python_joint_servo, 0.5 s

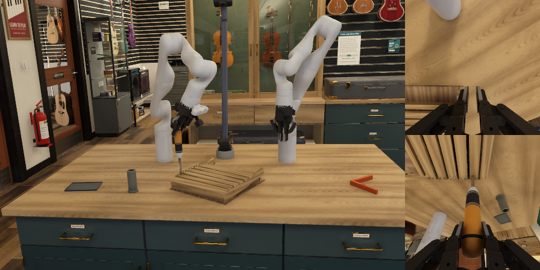R joints 31 37 -3 71 14 99 25, 442 -164 259, -26 -43 -86, 87 -50 -1, 31. L joints -66 26 -96 129 31 58 163, 296 294 195, 0 -1 -100, 50 87 -1, 14. Camera 2002 176 633, -96 -14 -24, -14 99 -4
right.servo_j([0.548, 0.641, -0.047, 1.247, 0.247, 1.734, 0.440])
right.gripper.move(0.031)
left.servo_j([-1.159, 0.458, -1.673, 2.248, 0.533, 1.012, 2.837])
left.gripper.move(0.014)

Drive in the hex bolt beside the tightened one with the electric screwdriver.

right.servo_j([0.547, 0.649, -0.047, 1.251, 0.245, 1.734, 0.441])
right.gripper.move(0.022)
